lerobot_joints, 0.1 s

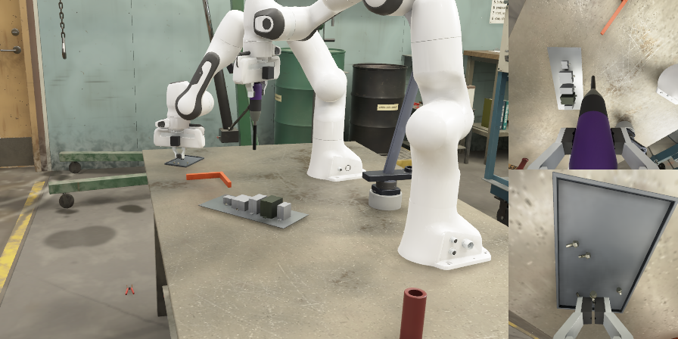R joints -24 34 -2 120 8 27 -94, 574 -610 794, 0 4 -100, -88 47 2, 3. L joints 49 10 10 105 -2 65 11, 382 -154 1100, 1 -1 -100, -75 -66 0, 37. Camera 793 1524 1346, -23 -93 -27, -97 23 1
{"right_j1.pos": -23.8, "right_j2.pos": 33.8, "right_j3.pos": -2.2, "right_j4.pos": 120.0, "right_j5.pos": 7.6, "right_j6.pos": 27.4, "right_j7.pos": -94.3, "right_grip.pos": 3, "left_j1.pos": 48.6, "left_j2.pos": 9.8, "left_j3.pos": 9.9, "left_j4.pos": 105.0, "left_j5.pos": -1.8, "left_j6.pos": 65.2, "left_j7.pos": 10.6, "left_grip.pos": 46}

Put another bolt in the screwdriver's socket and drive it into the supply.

{"right_j1.pos": -21.8, "right_j2.pos": 30.6, "right_j3.pos": -2.3, "right_j4.pos": 121.9, "right_j5.pos": 10.9, "right_j6.pos": 34.5, "right_j7.pos": -85.5, "right_grip.pos": 7, "left_j1.pos": 48.6, "left_j2.pos": 9.7, "left_j3.pos": 9.9, "left_j4.pos": 104.9, "left_j5.pos": -1.8, "left_j6.pos": 65.2, "left_j7.pos": 10.6, "left_grip.pos": 0}
